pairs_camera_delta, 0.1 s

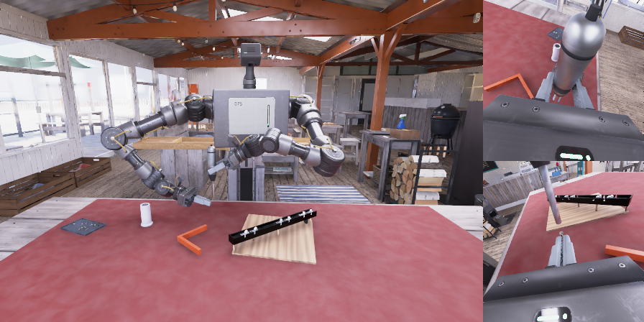R -143 180 1148, 95 28 -17, -23 23 -94, 2. L -124 36 1107, -87 48 10, -3 -24 97, 35. Base. Camera 527, 0 -97 -24

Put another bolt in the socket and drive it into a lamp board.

R: position x=+9 y=+1 z=-2 grip=-1 | L: position x=+1 y=+5 z=+1 rotation rx=+0.0 ry=-0.1 rz=+0.2 grip=-35 | base forward=+0 left=+0 turn_left=+0.0
